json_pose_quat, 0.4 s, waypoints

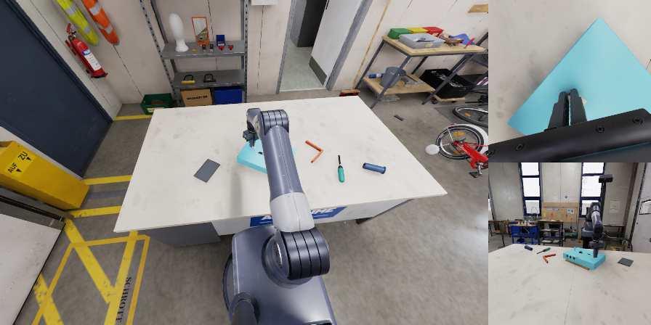R 699 25 81, 0 1 -100, 46 -89 -1, 6. Base. Head -6 54. Camera 16 146 842, 58 -6 -81, -10 -99 0
{"arm": {"position": [0.699, 0.025, 0.081], "rotation": [0.004, -0.971, -0.238, 0.002], "gripper": 0.006}, "base": [0.000, 0.000, 0.000], "head": [-0.103, 0.941]}

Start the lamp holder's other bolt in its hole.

{"arm": {"position": [0.699, 0.025, 0.080], "gripper": 0.021}}
